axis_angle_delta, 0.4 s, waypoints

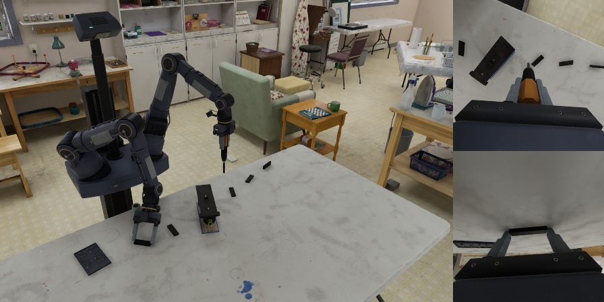R 466 -81 17, 49 -52 -71, 73 68 0, 74. L 401 400 303, 0 0 -100, -25 97 0, 28. Base. Camera 1545 -437 1081, -70 52 -50, 59 81 1

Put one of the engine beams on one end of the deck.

right position: 0.1 0.6 6.3; rotation: 0.55 -0.53 -0.65 20.5; gripper: 6.0
left position: 0.0 0.0 0.1; gripper: 0.0
base: 0.0 0.0 0.0
